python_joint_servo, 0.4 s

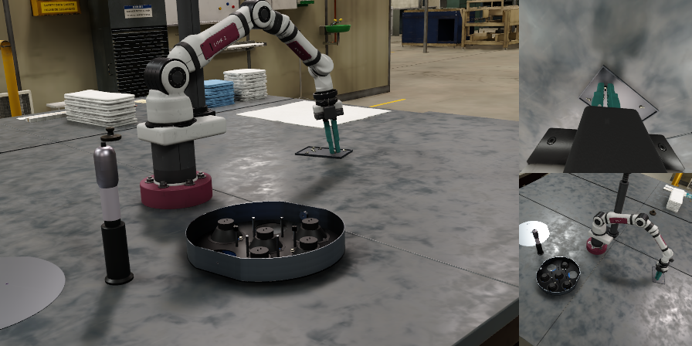R joints -90 60 69 -21 52 120, 23 540 22, 10 12 -99, -61 -78 -15, 6. Camera 1169 -741 435, -73 63 -27, 66 75 -5
arm.servo_j([-1.571, 1.044, 1.208, -0.371, 0.908, 2.091])
arm.gripper.move(0.006)

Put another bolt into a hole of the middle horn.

arm.servo_j([-1.571, 1.053, 1.207, -0.368, 0.897, 2.096])
arm.gripper.move(0.005)
